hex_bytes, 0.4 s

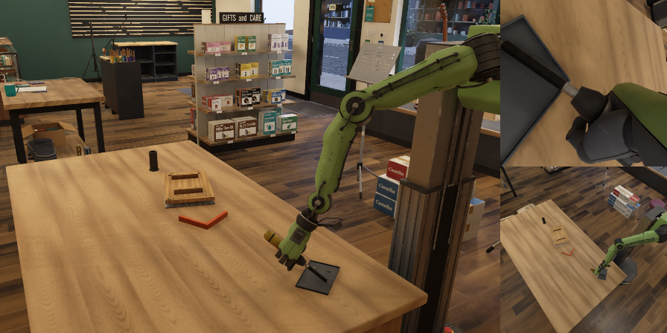R 113 722 1134, -30 85 44, -47 27 -84, 0, tips 35 65 102, 20 39 66, 6 38 66, -9 36 59. Base. Camera 750, 0 34 94, 100 -1 0

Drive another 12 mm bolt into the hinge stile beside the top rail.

79E7E878C7F78457CAFFF800800800800800800800800800800800800800800800
